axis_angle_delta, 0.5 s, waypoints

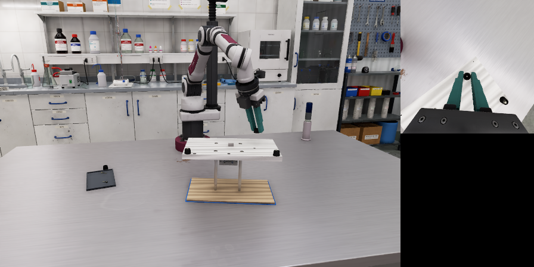R 426 157 206, -24 33 -92, 82 57 -1, 18. Camera 1274 -168 449, -95 15 -28, 16 99 -1

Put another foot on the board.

position: -1.1 4.6 -2.1; rotation: 0.66 0.23 0.71 2.2; gripper: 0.0
